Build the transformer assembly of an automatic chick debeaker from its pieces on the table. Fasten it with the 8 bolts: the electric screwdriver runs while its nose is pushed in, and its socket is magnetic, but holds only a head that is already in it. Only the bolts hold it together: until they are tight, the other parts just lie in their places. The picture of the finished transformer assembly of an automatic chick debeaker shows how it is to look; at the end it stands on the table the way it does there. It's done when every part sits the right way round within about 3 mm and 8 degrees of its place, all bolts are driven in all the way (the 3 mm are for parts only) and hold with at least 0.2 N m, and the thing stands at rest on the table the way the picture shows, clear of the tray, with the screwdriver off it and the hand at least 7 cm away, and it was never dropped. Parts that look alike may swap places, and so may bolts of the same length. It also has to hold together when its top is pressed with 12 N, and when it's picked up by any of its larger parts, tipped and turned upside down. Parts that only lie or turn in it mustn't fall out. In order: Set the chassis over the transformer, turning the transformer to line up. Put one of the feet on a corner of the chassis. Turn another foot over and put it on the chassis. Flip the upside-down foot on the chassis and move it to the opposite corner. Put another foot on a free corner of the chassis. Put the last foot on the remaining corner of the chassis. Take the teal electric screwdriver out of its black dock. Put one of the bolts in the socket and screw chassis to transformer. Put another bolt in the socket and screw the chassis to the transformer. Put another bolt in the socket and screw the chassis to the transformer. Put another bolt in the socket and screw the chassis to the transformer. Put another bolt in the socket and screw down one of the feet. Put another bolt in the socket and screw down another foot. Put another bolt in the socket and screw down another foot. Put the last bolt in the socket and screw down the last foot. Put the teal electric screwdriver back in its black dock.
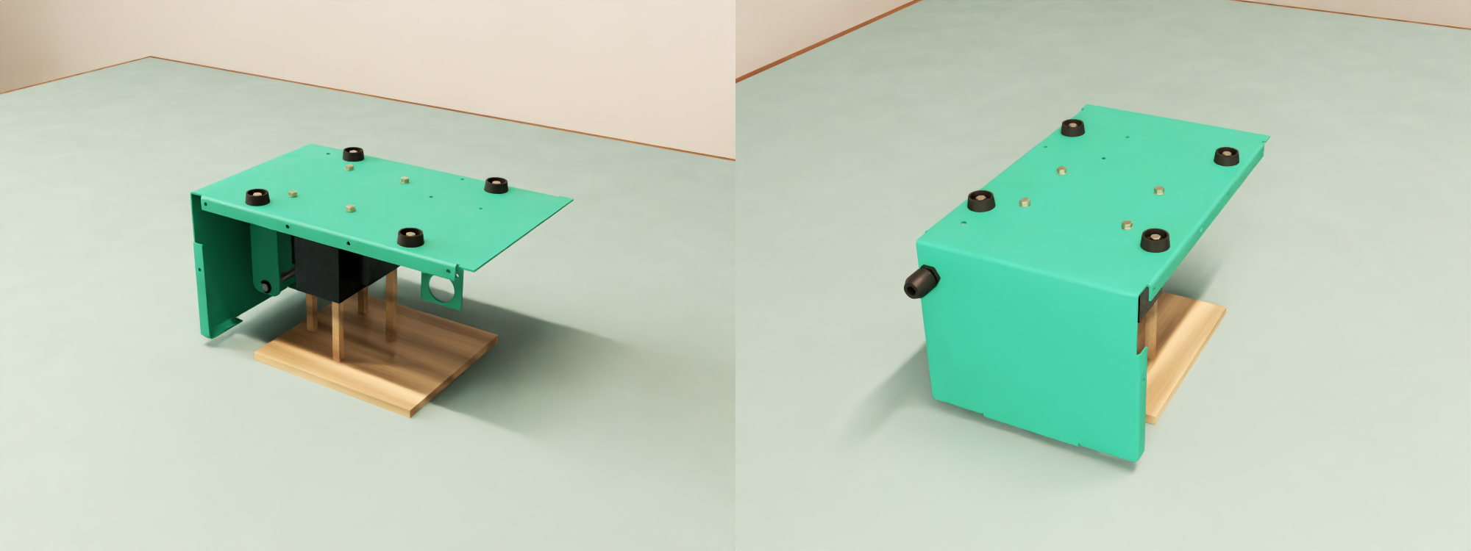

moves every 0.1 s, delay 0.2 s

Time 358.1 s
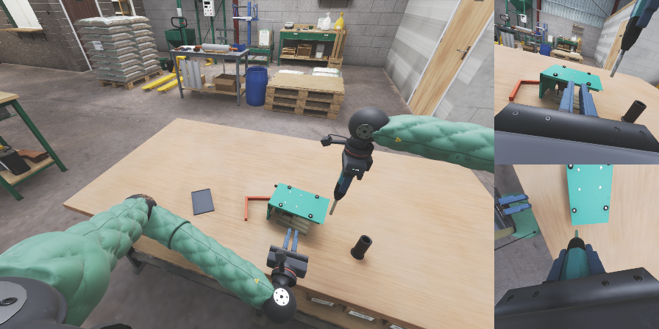C539 R577619363499600500531500595034e673558281 L535652348532502595595500468011e407637354

R544514477
R541519478
R535523481
R525528486e507510479
R513529492 Le500502499
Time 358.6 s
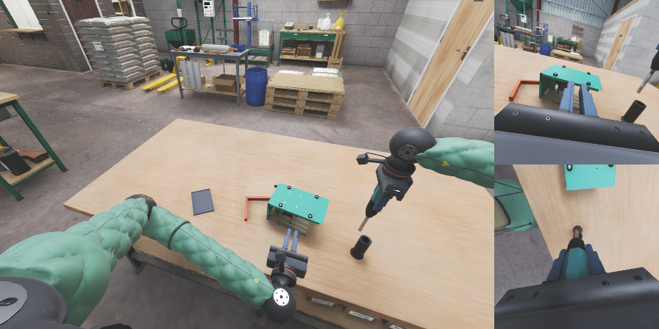C539 R599630353499600500531501595034e683562259 L535652348532502595595500468011e407637354

R504531497e499513500
R499534499 Le501504501
R498531500e497512507
R499533498
R500521500
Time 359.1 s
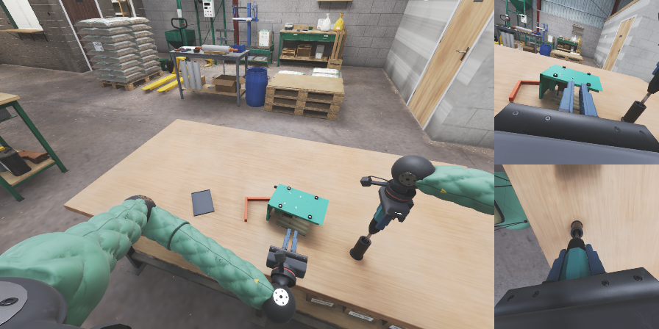C539 R603648351500600499531501595034e683569256 L534653348532502595595500468011e406637354

R499519499
R498511500
R498507499
R498503499
R499501499
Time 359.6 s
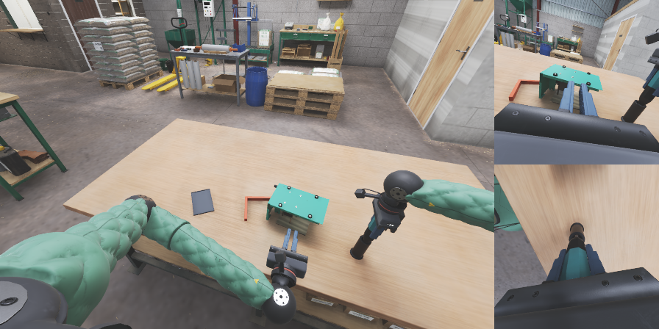C539 R603659351499600500531500595034e683573257 L535653348532502595595500468011e406637354

R499499498500500499500
hold
hold
hold
hold
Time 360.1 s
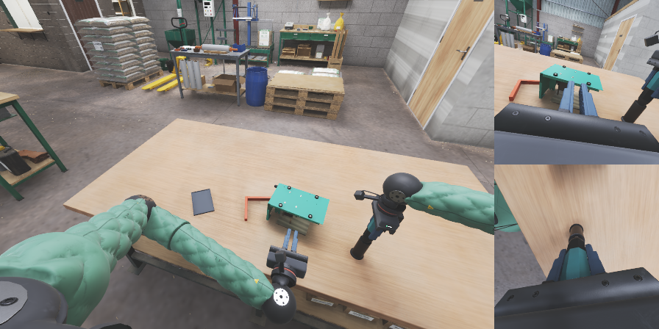C539 R603659351500600501531499595034e683574257 L535653348532502595595500468011e406637354

hold
hold
R499499498499500500528
hold
hold
R499499499
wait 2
R499497499
